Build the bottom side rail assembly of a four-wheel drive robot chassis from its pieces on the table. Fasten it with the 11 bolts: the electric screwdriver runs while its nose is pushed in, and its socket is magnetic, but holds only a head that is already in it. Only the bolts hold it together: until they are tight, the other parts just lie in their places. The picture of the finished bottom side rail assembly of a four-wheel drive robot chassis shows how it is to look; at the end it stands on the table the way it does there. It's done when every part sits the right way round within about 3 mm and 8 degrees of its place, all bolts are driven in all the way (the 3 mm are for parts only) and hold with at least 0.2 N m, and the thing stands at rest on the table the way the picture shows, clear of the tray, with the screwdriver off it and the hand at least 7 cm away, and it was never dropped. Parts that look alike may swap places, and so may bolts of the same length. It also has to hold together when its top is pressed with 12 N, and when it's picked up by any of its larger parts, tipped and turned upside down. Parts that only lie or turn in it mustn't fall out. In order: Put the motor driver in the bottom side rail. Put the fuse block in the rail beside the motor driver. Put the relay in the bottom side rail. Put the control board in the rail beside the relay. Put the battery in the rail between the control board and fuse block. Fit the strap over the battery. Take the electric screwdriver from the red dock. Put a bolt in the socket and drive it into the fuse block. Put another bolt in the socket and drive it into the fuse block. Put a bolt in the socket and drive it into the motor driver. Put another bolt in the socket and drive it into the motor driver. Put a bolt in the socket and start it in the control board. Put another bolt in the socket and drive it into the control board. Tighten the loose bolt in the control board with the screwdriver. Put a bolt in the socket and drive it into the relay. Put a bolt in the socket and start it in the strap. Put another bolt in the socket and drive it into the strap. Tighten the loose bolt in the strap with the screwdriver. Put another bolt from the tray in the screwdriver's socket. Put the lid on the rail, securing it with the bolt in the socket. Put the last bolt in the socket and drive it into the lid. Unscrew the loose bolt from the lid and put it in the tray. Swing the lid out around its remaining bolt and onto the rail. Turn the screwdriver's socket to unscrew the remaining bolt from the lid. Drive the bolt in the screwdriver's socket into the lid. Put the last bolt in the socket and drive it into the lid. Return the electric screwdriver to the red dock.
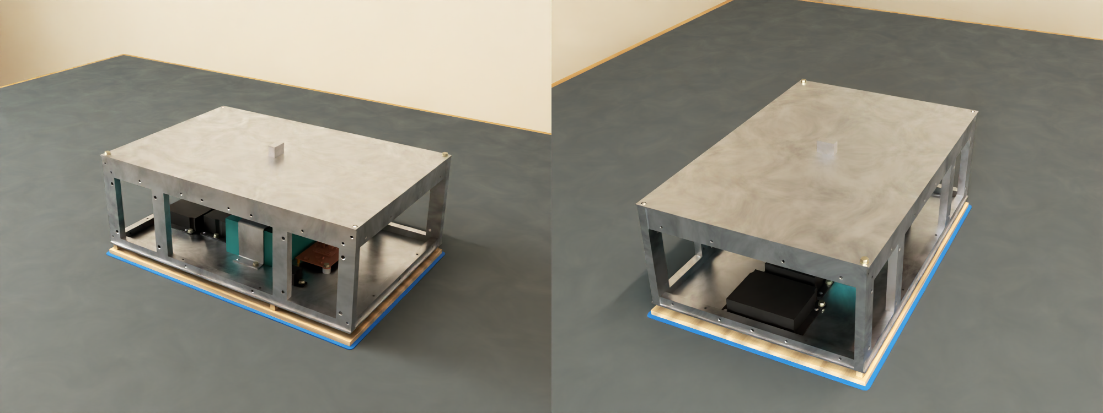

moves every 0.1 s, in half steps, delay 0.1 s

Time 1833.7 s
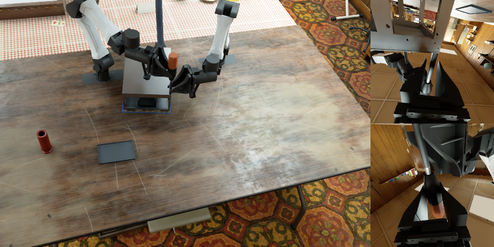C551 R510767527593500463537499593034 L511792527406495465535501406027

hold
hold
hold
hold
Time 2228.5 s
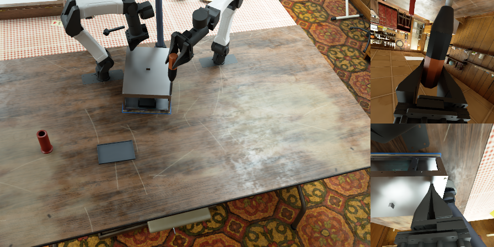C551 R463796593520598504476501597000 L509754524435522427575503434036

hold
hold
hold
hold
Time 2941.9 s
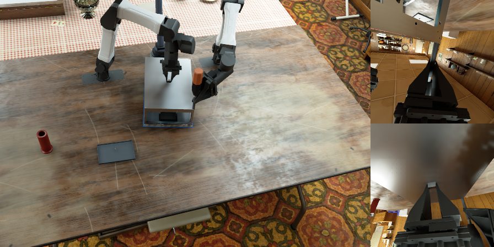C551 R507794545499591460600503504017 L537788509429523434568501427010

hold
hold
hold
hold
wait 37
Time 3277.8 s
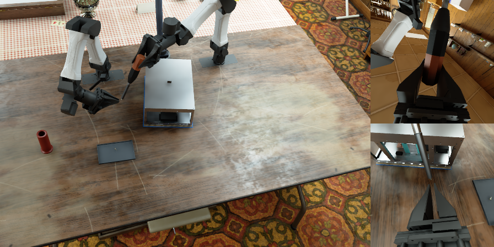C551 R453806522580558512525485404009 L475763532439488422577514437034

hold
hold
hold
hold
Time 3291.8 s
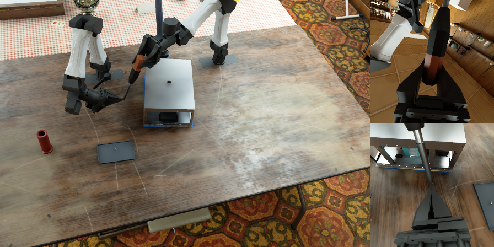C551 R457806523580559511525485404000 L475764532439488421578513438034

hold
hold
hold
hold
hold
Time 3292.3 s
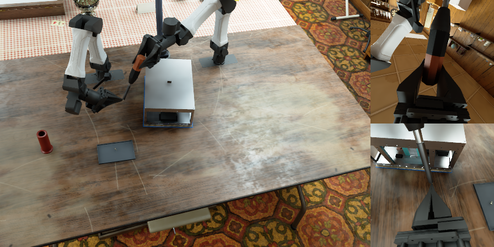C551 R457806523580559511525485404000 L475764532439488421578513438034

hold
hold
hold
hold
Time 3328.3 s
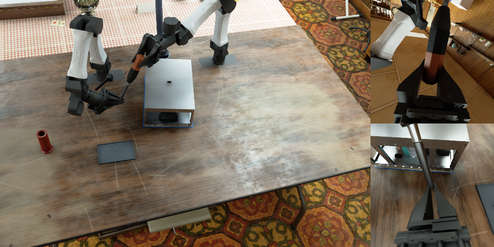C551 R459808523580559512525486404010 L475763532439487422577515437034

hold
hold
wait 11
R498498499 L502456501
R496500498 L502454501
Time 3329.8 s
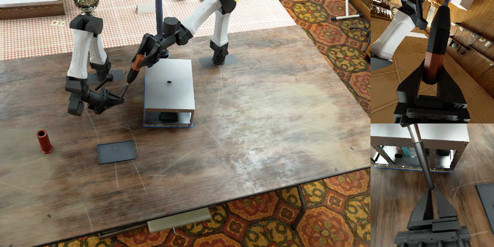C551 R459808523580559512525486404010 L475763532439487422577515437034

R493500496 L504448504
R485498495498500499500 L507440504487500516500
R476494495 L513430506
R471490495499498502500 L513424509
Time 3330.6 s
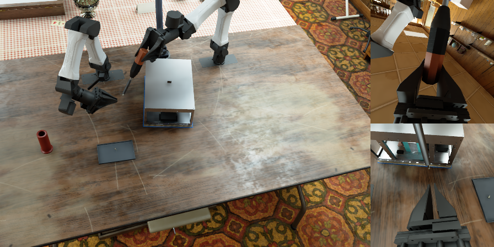C551 R451805521580559512526485405010 L478755534439487422577514438034

L515428510
R496498500 L512436511
L507442508
L504448504
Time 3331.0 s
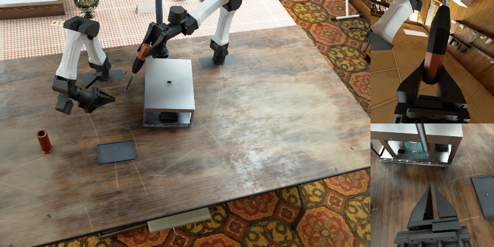C551 R449804521580559512526485405010 L480751535439486422577515438034

hold
hold
hold
hold
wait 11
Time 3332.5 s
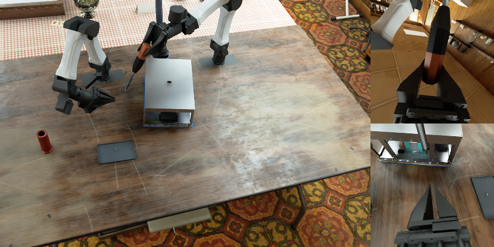C551 R449804521580559512526485405010 L480751536439486422577515438034

hold
hold
hold
hold
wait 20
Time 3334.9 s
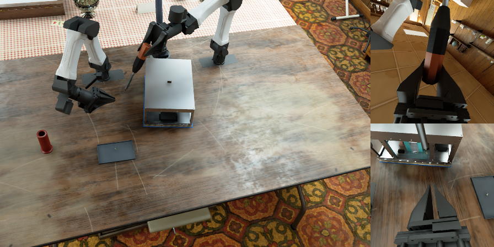C551 R449804521580559512526485405010 L480751536439486422577515438034

hold
hold
hold
hold
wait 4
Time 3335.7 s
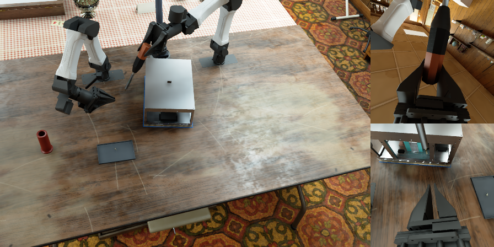C551 R449804521580559512526485405010 L480751536439486422577515438034

hold
hold
hold
hold
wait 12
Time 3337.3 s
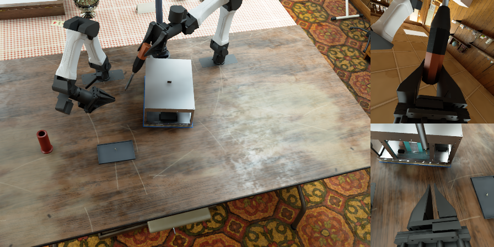C551 R449804521580559512526485405010 L480751536439486422577515438034

hold
hold
hold
hold
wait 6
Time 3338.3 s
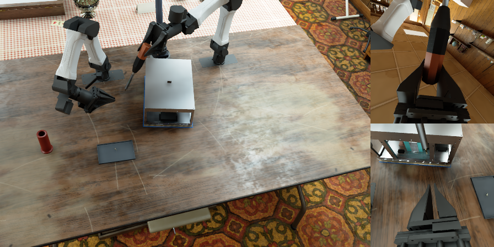C551 R449804521580559512526485405010 L480751536439486422577515438034

hold
hold
hold
hold
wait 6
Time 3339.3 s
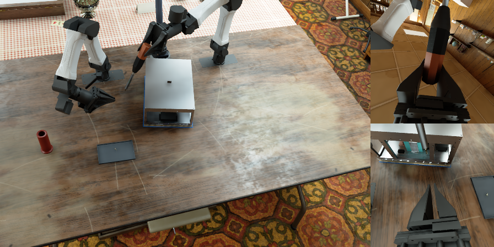C551 R449804521580559512526485405010 L480751536439486422577515438034

hold
hold
hold
hold
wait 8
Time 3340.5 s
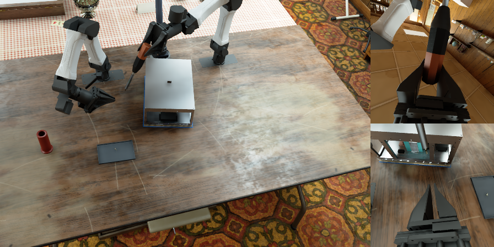C551 R449804521580559512526485405010 L480751536439486422577515438034

hold
hold
hold
hold
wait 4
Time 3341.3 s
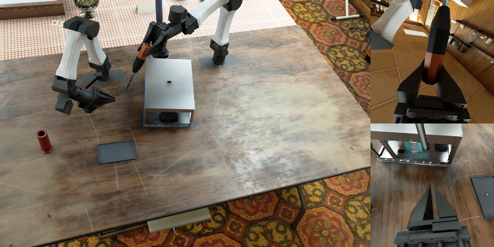C551 R449804521580559512526485405010 L480750536439486422577515438034

hold
hold
hold
hold
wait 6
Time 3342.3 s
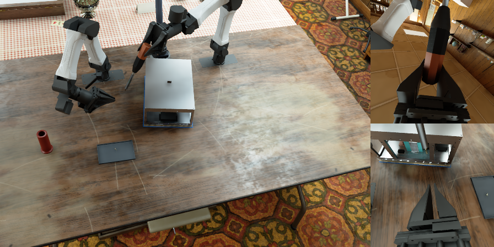C551 R449804521580559512526485405010 L480750536439486422577515438034

hold
hold
hold
hold
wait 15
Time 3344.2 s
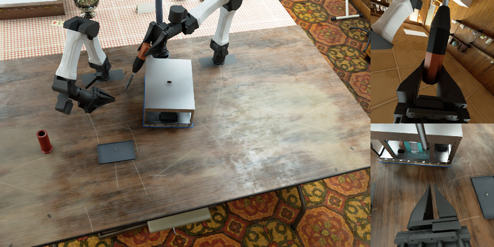C551 R449804521580559512526485405010 L480750536439486422577515438034

hold
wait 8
L504452500
R501502498497496501500 L512450495491500513500
R504504493493492501500 L522446487492500512500
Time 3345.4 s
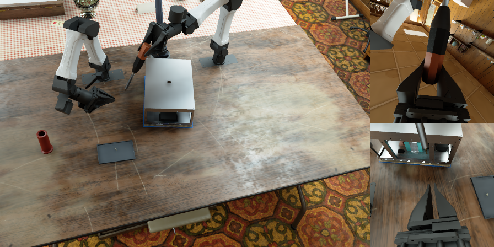C551 R449804521580559512526485405010 L480751535439486422577514437034

R506504487487486500500 L539442472494498508500
R509504482479482501500 L555440458494496504500
R512506477474476503500 L572440447496490498500
R515506474470472501500 L585442442498484495500
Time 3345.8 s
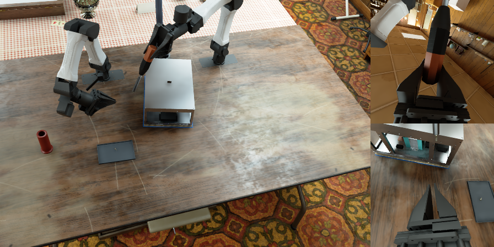C551 R450805518578561513534476409010 L488748529440493420579513440034

R519504471469470500500 L594446438500478491500
R519502471468472502500 L598450435499476488500
R519502471468472502500 L600450436500474487500
R521502472468470502500 L600454439502476487500
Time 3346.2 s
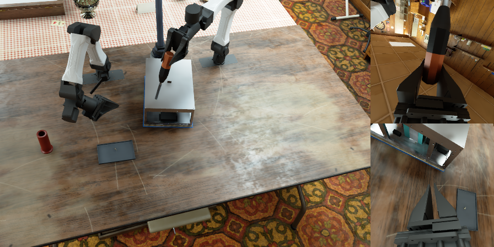C551 R454805513574565514550459424010 L507746518452507412588507453034

R522504473470470501500 L598458444504478488500
R522504473470470503500 L593462448505480489500
R524504474468470502500 L583466459504484493500
R527502473468470502500 L569472470502488496500
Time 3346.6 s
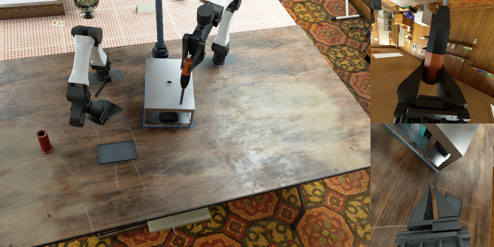C551 R458806508570569515564447445010 L526744510467523408594500466034

R530500472469470500500 L548478480498492499500
R530500472470470501500 L532480485
R531500473470470501500 L515478488
R533500474468470502500 L505476489
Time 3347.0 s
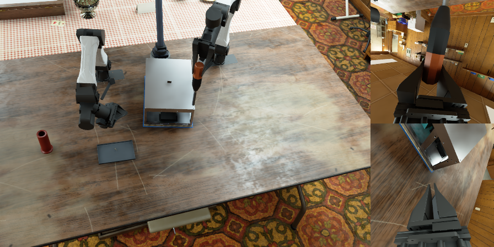C551 R464805503567573514573439470010 L535747508472530409596499471034

R535496475468470502500 L499470488487500504500
R537494476470470503500
R540494478470470501500
R541494480470470501500
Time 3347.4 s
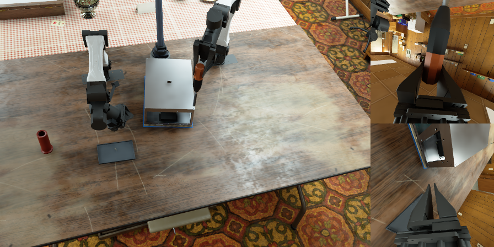C551 R471804498563577511577437497010 L536748508472531409596500470034

R542494479469470500500
R545492478469470500500
R549492478469470500500
R553492480469470500500
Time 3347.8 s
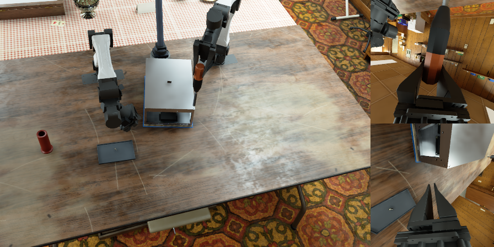C551 R479803494561579508575439525010 L536748508472531409596500470034

R556492481469472500500
R560488483469472500500
R564486485469470500500
R566484484468470497500
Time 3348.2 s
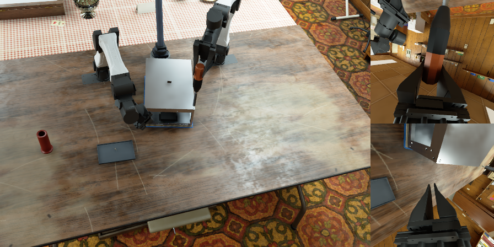C551 R490801491560580503568447550010 L536748508472531409596500470034

R569482483468470497500
R570482481468470497500
R570484481469472495500
R568488485470472494500
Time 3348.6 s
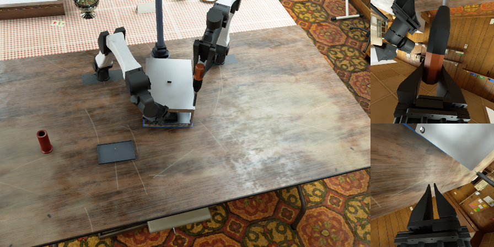C551 R504797488561579498555459573010 L536748508472531409596500470034

R567488487470470494500
R569488488470470494500
R564488488472474493500
R557492489476478495500
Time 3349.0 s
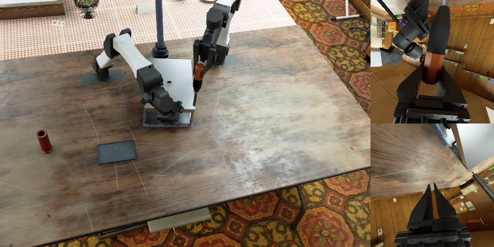C551 R516795486565576495539473588010 L536748508472531409596500470034

R542496492484482496500
R528498494490488497500
R515498496494494499500
hold
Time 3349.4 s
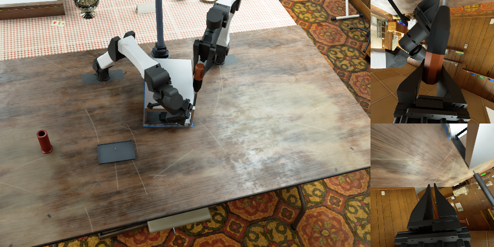C551 R524794484567574494529481594010 L536748508472531409596500470034

hold
hold
hold
hold
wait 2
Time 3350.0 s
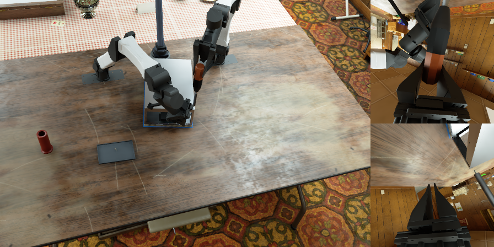C551 R524794484567574494529482594010 L536748508472531409596500470034

hold
hold
hold
hold
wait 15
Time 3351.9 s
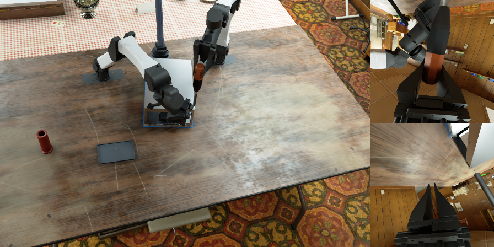C551 R524794484567574494529482594010 L536748508472531409596500470034

L496468491
L496470491
L496472489
L496468489
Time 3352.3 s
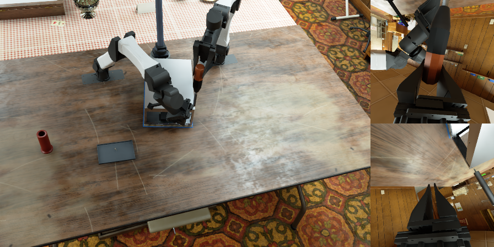C551 R524794484567574494529482594010 L536749508472531409596500470034

L496466489
L496466491
L496466491
hold
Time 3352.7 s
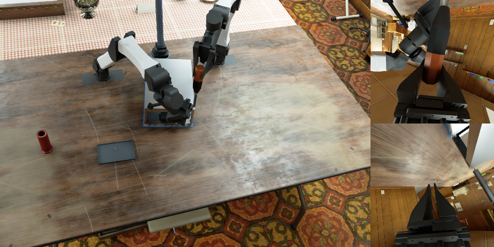C551 R524794484567574494529482594010 L536750508472531409596500470034

L496466491
L496468491
L496470489
L496472489
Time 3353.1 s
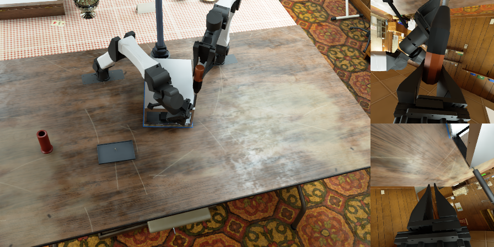C551 R524794484567574494529482594010 L536750508472530409596500470034

L496474491
L498474490
hold
hold
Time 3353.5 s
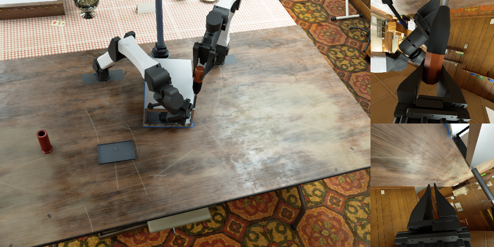C551 R524794484567574494529482594010 L536751508472530409596499470034

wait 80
L496470491
L496476489491500504500
L499490493496500503500
L502514501507500499500
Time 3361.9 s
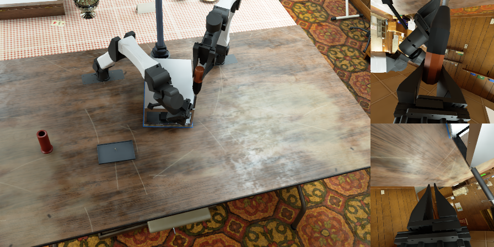C551 R524794484567574494529482594010 L536751508472530409596500470034

L504540513518500496500
L508572529531502491500
L511594541541500489500
L511606548547500488500
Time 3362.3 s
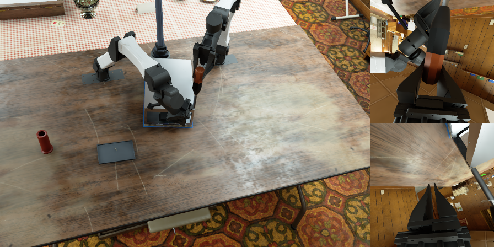C551 R524794484567574494529482594010 L536751508472531409595500470034

L514608552547500486500
hold
hold
hold
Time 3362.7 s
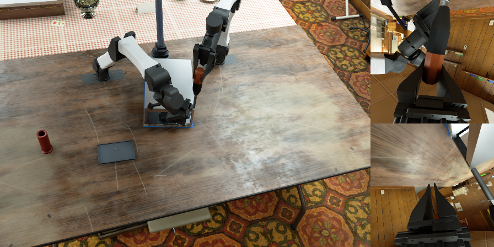C551 R524794484567574494529482594010 L536752508472531409596500471034

L515592546542500488500
L512564530529500492500
L505538516516500495500
L502514505506500496500
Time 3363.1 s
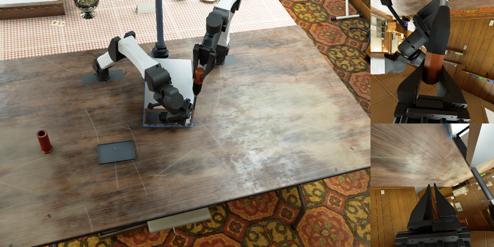C551 R524794484567574494529482594010 L536752508472531409596500471034

L499496497500500500500
L497482492495500502500
L496476489490500502500
hold
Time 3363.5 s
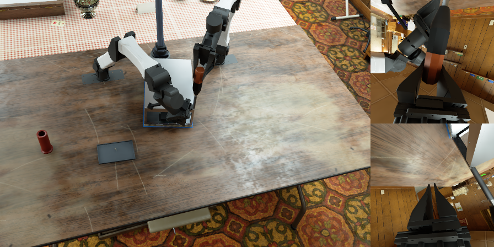C551 R524794484567574494529482594010 L536751508472531409596500471034

hold
hold
hold
hold
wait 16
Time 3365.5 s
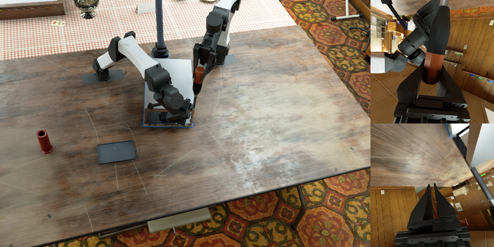C551 R524794484567574494529482594010 L536751508472531409596500471034

hold
hold
hold
hold
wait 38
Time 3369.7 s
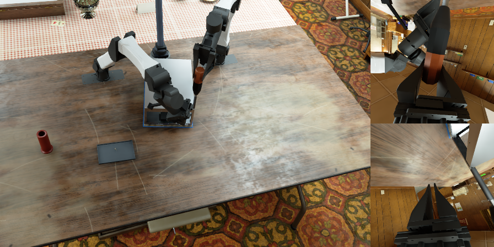C551 R524794484567574494529482594010 L536751508472531409596500471034

hold
hold
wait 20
L498478490
hold
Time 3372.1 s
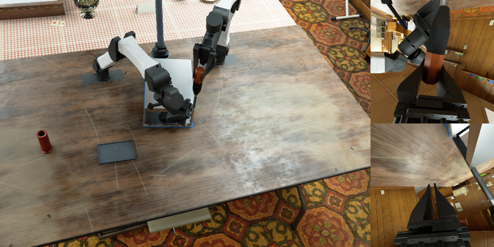C551 R524794484567574494529482594010 L536751508472531409596500471034

L499484493493498501500
L504508502503498499500
L509534513513500496500
L511566528527500491500
L515592541539500489500
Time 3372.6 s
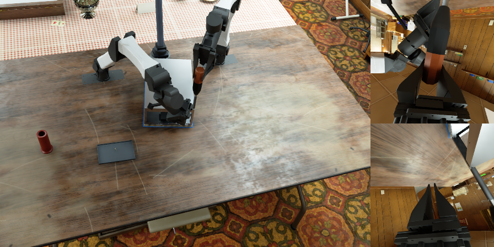C551 R524794484567574494529482594010 L536752508472531409596500471034

L516604548545500487500
L516608553547500486500
L518604554
hold
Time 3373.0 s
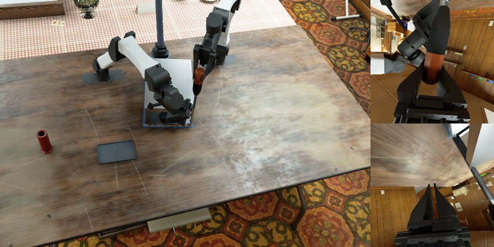C551 R524794484567574494529482594010 L536753508472531409596501471034

hold
hold
L516602553
hold
